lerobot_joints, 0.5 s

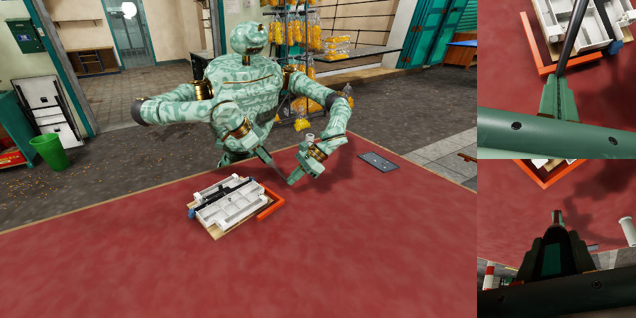R joints 113 51 -90 102 132 -75 -11, 562 -146 208, 15 55 -82, -98 18 -6, 33. L joints 96 14 -87 65 138 -76 139, 588 -51 86, -16 -63 -76, -97 25 0, 1. Torso joints 199. Base. Camera 1079 -452 598, -77 32 -55, 41 91 -5
{"right_j1.pos": 113.4, "right_j2.pos": 51.2, "right_j3.pos": -89.8, "right_j4.pos": 102.1, "right_j5.pos": 132.4, "right_j6.pos": -75.0, "right_j7.pos": -11.0, "right_grip.pos": 30, "left_j1.pos": 95.5, "left_j2.pos": 13.5, "left_j3.pos": -87.4, "left_j4.pos": 65.1, "left_j5.pos": 137.7, "left_j6.pos": -76.0, "left_j7.pos": 138.8, "left_grip.pos": 1, "t1.pos": 199.4, "forward.pos": 0.0, "left.pos": 0.0, "turn_left.pos": 0.0}

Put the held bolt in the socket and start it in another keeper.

{"right_j1.pos": 113.5, "right_j2.pos": 51.4, "right_j3.pos": -89.7, "right_j4.pos": 102.2, "right_j5.pos": 132.8, "right_j6.pos": -75.2, "right_j7.pos": -11.1, "right_grip.pos": 0, "left_j1.pos": 95.4, "left_j2.pos": 13.4, "left_j3.pos": -87.4, "left_j4.pos": 64.9, "left_j5.pos": 137.6, "left_j6.pos": -75.9, "left_j7.pos": 138.7, "left_grip.pos": 15, "t1.pos": 199.6, "forward.pos": 0.0, "left.pos": 0.0, "turn_left.pos": 0.0}
